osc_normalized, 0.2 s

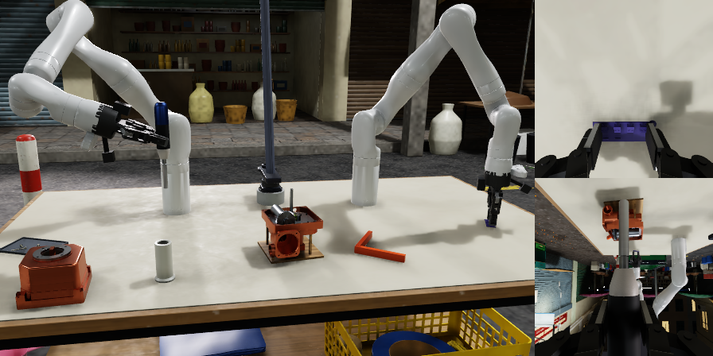R 438 -350 316, 1 94 -34, -100 1 0, 32. L 329 649 27, 0 1 -100, 88 -48 0, 48. Camera 1592 -265 513, -96 15 -25, 16 99 0

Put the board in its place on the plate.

[0.000, 0.000, 0.000, 0.000, 0.000, 0.000, 1.00, 0.002, -0.001, 0.051, 0.000, 0.000, 0.000, 0.11]
